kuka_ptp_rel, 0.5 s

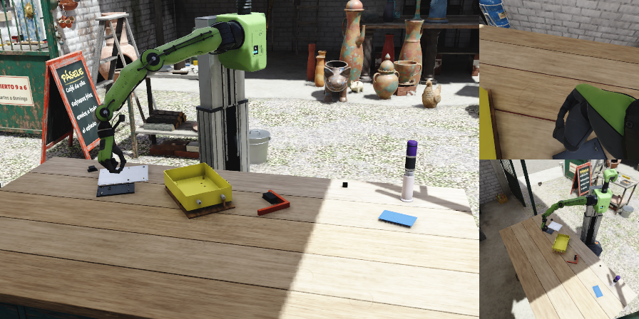R joints -66 75 36 43 155, 89 -736 889, 24 45 -86, 29 -88 -38, 0, tips 18 41 105, 19 54 108, 7 44 66, -10 42 58. Torso joints 773. Base. Camera 1599 -1662 1590, -65 67 -37, 73 69 -3

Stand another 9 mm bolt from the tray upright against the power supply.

PTP_REL {A1 -0.18, A2 3.49, A3 3.82, A4 -2.35, A5 0.53}
SET_base({forward 0.0, left 0.0, turn_left 14.63})
